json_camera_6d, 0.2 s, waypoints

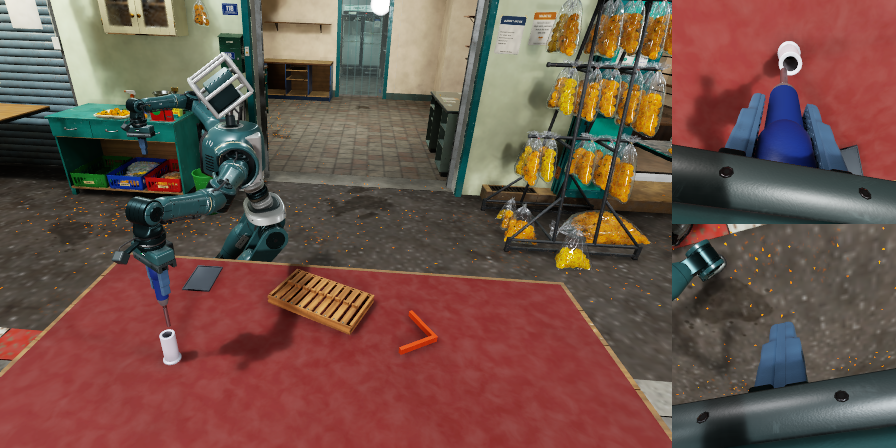R -891 -338 1845, -3 88 47, -100 -6 4, 0. L -440 157 991, -4 89 46, -80 -30 52, 35. Base. Camera 1625, 3 -88 -47
{"right": {"position": [-0.891, -0.338, 1.845], "rotation": [-0.065, 0.467, -0.882, -0.997, -0.057, 0.043], "gripper": 0.000}, "left": {"position": [-0.440, 0.157, 0.991], "rotation": [-0.604, 0.349, -0.717, -0.796, -0.303, 0.523], "gripper": 0.035}, "base": [0.000, 0.000, 0.000]}

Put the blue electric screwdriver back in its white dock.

{"right": {"position": [-0.891, -0.338, 1.845], "rotation": [-0.065, 0.466, -0.882, -0.997, -0.057, 0.043], "gripper": 0.000}, "left": {"position": [-0.447, 0.167, 0.999], "rotation": [-0.603, 0.348, -0.718, -0.797, -0.303, 0.523], "gripper": 0.000}, "base": [0.000, 0.000, 0.000]}
